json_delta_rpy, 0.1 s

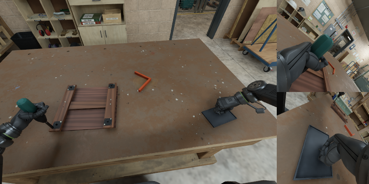R 429 -483 0, 0 1 -100, 17 98 1, 0, tips 15 34 89, 16 45 91, 5 37 53, -8 36 47, -18 35 42. L 446 306 183, 26 -97 -2, -96 -26 -5, 0, tips 12 -37 97, 18 -23 95, 6 -33 65, -8 -32 64, -19 -31 62. Base. Camera 127 -12 584, 65 -8 -75, -12 -99 0

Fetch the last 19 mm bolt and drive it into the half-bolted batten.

{"right": {"position": {"x": 0.1, "y": 0.2, "z": 1.6}, "index": {"index_x": -0.6, "index_y": 1.0, "index_z": 0.6}}}
